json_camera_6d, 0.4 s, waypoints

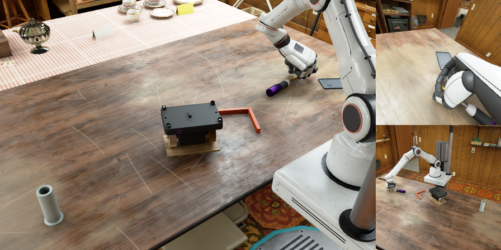R 476 -210 1552, 16 59 79, 89 27 -38, 0, tips 25 59 154, 27 75 156, 9 64 89, -14 61 79, -31 59 72. Camera 766, 0 -80 -60
{"arm": {"position": [0.476, -0.210, 1.552], "rotation": [0.437, -0.759, 0.483, 0.886, 0.268, -0.379], "gripper": 0.000, "thumb": [0.025, 0.059, 0.154], "index": [0.027, 0.075, 0.156], "middle": [0.009, 0.064, 0.089], "ring": [-0.014, 0.061, 0.079], "little": [-0.031, 0.059, 0.072]}}

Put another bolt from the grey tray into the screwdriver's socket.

{"arm": {"position": [0.476, -0.207, 1.552], "rotation": [0.581, -0.639, 0.504, 0.809, 0.386, -0.443], "gripper": 0.000, "thumb": [0.025, 0.064, 0.151], "index": [0.028, 0.070, 0.154], "middle": [0.009, 0.064, 0.089], "ring": [-0.014, 0.062, 0.079], "little": [-0.030, 0.059, 0.072]}}
